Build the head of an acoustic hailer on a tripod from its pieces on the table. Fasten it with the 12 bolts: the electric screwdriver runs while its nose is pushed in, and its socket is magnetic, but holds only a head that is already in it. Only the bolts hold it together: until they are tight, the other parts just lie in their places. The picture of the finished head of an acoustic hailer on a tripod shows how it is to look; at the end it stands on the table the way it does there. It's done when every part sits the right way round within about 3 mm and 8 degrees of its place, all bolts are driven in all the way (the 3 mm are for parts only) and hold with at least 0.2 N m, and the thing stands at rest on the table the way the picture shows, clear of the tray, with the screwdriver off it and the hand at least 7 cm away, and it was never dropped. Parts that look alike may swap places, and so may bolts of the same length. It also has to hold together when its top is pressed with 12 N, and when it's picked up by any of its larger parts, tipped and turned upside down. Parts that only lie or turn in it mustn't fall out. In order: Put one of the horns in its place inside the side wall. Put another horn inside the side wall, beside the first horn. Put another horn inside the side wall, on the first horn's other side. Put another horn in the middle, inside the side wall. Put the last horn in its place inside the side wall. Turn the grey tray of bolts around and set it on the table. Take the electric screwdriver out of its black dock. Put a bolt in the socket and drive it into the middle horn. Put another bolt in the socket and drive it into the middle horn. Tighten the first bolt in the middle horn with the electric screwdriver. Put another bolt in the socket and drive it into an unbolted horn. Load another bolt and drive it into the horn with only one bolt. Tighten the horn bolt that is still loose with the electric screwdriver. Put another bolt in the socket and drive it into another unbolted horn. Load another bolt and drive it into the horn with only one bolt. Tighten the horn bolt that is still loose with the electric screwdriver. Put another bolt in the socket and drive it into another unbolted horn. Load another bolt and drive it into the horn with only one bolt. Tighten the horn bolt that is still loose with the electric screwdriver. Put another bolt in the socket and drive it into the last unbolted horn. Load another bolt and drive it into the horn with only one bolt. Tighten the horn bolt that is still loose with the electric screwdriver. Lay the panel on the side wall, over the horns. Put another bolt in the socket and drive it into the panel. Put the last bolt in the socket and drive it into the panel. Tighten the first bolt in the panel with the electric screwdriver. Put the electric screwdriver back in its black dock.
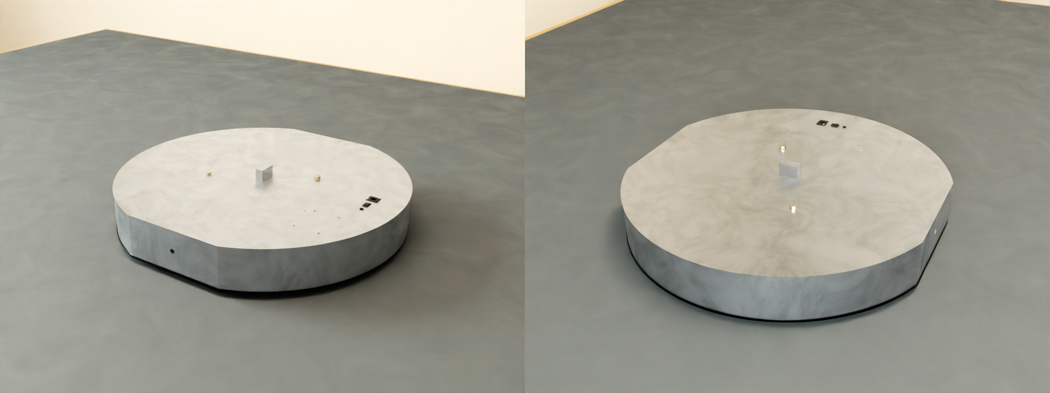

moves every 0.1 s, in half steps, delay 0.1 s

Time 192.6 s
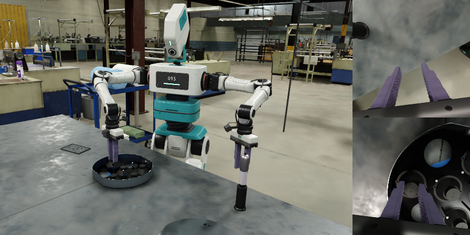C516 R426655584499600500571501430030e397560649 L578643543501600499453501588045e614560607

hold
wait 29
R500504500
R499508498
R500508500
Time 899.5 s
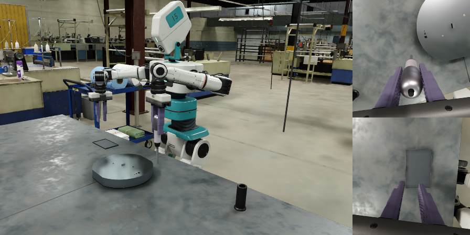C516 R394625661500600499578501563030e384566736 L491601540499600499442500581036e557552569

L587498458
L588498460
L589498461
L588496460
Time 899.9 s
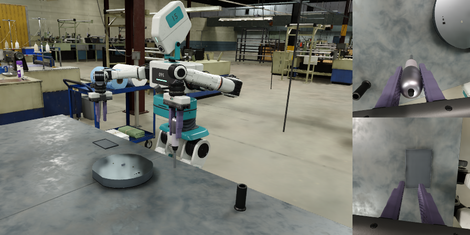C516 R394625661500600499578501563030e384566736 L507601532500600499442501581036e569554572

L588494457
L588494457
L587494458
L587492458
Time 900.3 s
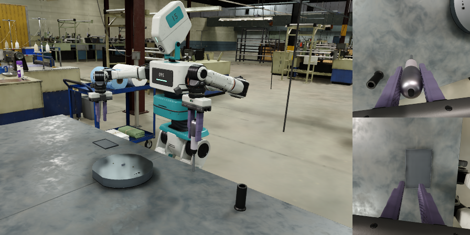C516 R394625661500600499578501563030e384566736 L527601522500600499442501581036e576555576

L589492459
L589492459
L587494458
L586496456
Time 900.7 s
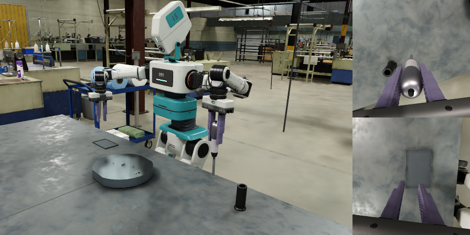C516 R394625661499600499578501563030e384566736 L549599511500600500442500581036e579555577

L586498456
L579498460
L569496464e478482490
L551494472
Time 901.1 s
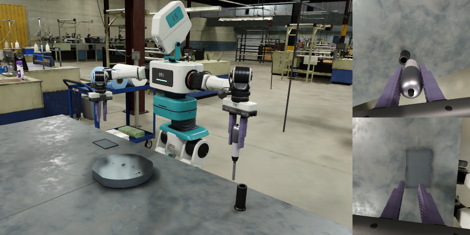C516 R394625661499600499578501563030e384566736 L565599504500600500442500581036e575553575

L533494481
L516496488
hold
hold
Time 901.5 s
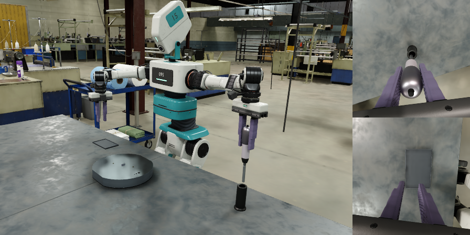C516 R394625661499600499578501563030e384566736 L569599501501600499442501581036e572551574

hold
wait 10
L498500501
L499506503
L500514504
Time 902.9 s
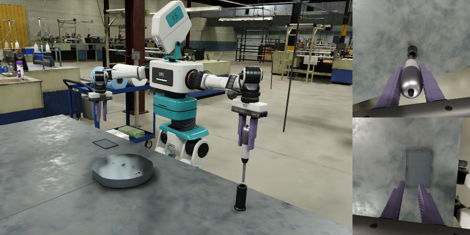C516 R394625661499600499578501563030e384566736 L569599501501600499442501581036e573551574

L499524505
L499534505
L499544503
L501550502
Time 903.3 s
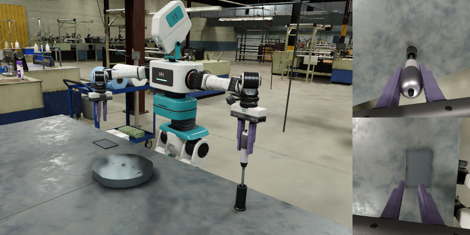C516 R394625661499600499578501563030e384566736 L569606502501600499442501581036e576554576

L498552501
L501550502
L500542500
L498532501
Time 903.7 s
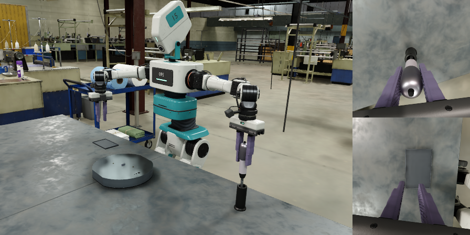C516 R394625661499600499578501563030e384566736 L569618502501600499442501581036e578557577

L498522501
L501512502
L500504500
hold
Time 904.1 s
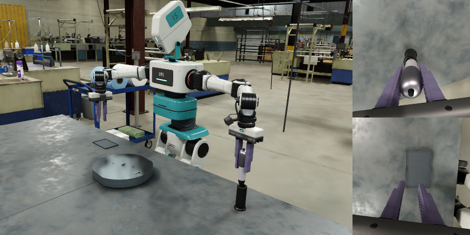C516 R394625661499600499578501563030e384566736 L568623502501600499442501581036e579558577

hold
hold
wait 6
L500502500
L501506502
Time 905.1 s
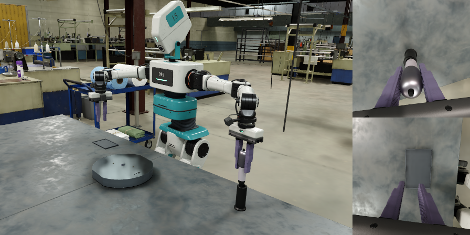C516 R394625661499600499578501563030e384566736 L568623502501600499442501581036e579558577

L501512502
L500514500
L500516500
L501518497
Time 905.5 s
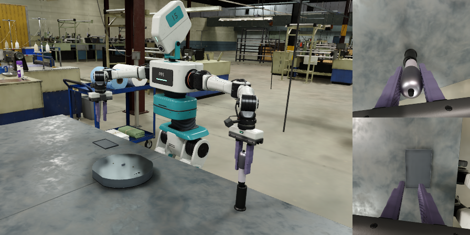C516 R394625662500600499578501563030e384566736 L569624502501600499442502581036e579558577

hold
hold
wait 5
L499516498
L499512498
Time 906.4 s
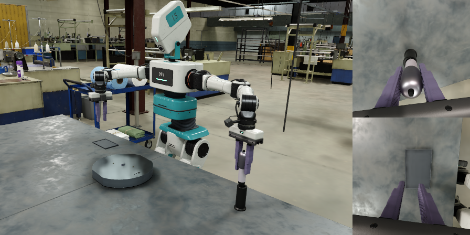C516 R394625662500600499578501563030e384566736 L569624502501600499442501581036e579558577

L499506498
L500500500
L500494500
L500490500
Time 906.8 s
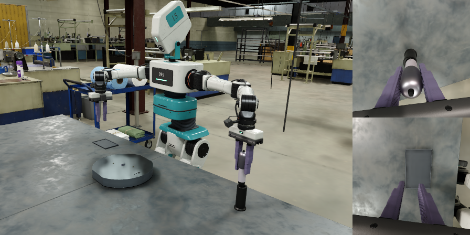C516 R394625661499600499578501563030e384566736 L568624502501600499442501581036e579558577

L501488502
hold
L500496500
hold
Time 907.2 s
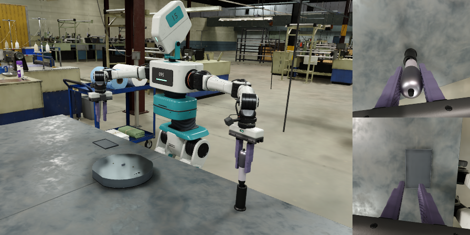C516 R394625661499600499578501563030e384566736 L569623502501600499442501581036e579558577

hold
hold
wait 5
L500502500
L500508500
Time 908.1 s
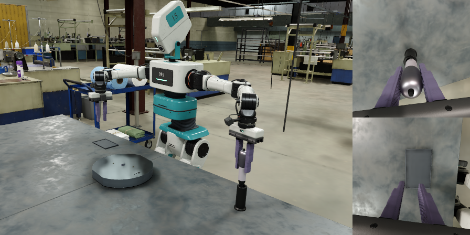C516 R394625661499600499578501563030e384566736 L569623502501600499442501581036e579558577

L500512500
L500514500
L500516500
L500520500
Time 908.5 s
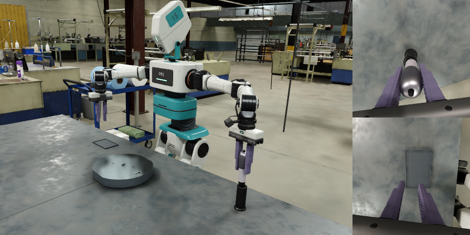C516 R394625662500600499578501563030e384566736 L569624502501600499442502581036e579558577

hold
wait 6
L499518498
L499512498
L499506498
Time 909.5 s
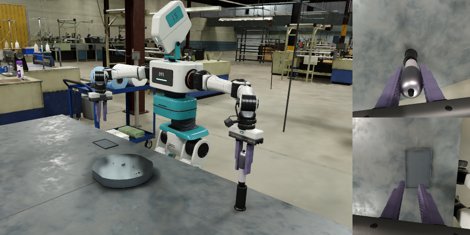C516 R394625662500600499578501563030e384566736 L569624502501600499442502581036e579558577

L500500500
L500494500
L500488500
L500488500
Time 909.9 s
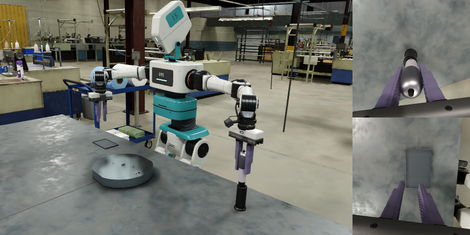C516 R394625661499600499578501563030e384566736 L569624502501600499442501582036e579558577

L500492500
hold
hold
hold
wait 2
